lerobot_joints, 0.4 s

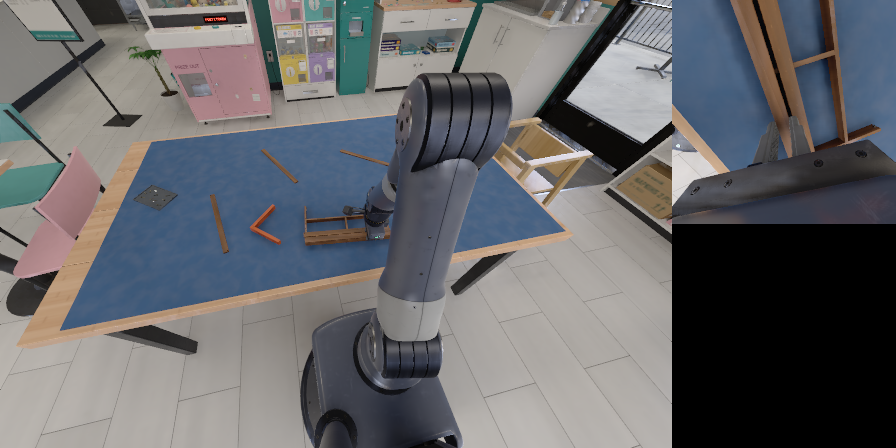R joints 11 31 115 3 22 -97, 425 -65 39, 20 -2 -98, 97 -10 20, 18. Torso joints 430. Base. Camera 13 138 687, 59 -12 -80, -20 -98 0
{"j1.pos": 10.9, "j2.pos": 30.9, "j3.pos": 115.3, "j4.pos": 2.9, "j5.pos": 21.6, "j6.pos": -97.3, "grip.pos": 16, "t1.pos": 430.0, "forward.pos": 0.0, "left.pos": 0.0, "turn_left.pos": 0.0}

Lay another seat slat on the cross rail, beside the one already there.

{"j1.pos": 11.3, "j2.pos": 31.0, "j3.pos": 115.8, "j4.pos": 4.2, "j5.pos": 20.5, "j6.pos": -98.4, "grip.pos": 12, "t1.pos": 430.0, "forward.pos": 0.0, "left.pos": 0.0, "turn_left.pos": 0.0}
